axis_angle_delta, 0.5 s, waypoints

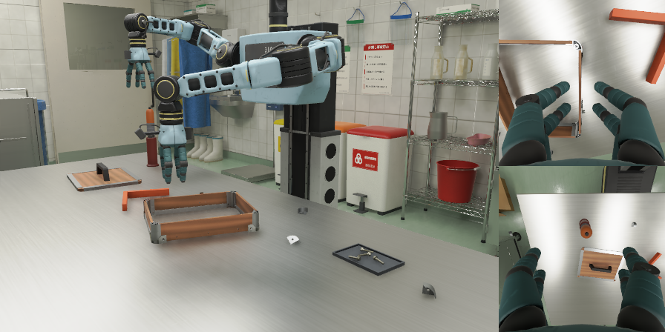R 352 -436 314, 0 0 -100, 0 100 0, 112, tips 19 -66 131, 19 66 131, -19 66 131, -19 -66 131. L 546 137 100, 0 0 -100, -36 -93 0, 33, tips 19 25 131, 19 -25 131, -19 -25 131, -19 25 131. Base. Camera 1087 1112 366, -62 -76 -22, -77 63 -1

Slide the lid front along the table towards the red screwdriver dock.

right position: 0.0 0.0 0.0
left position: 1.3 -0.2 -3.2; gripper: 3.3; thumb: 0.0 0.0 0.0; index: 0.0 0.0 0.0; middle: 0.0 0.0 0.0; ring: 0.0 0.0 0.0
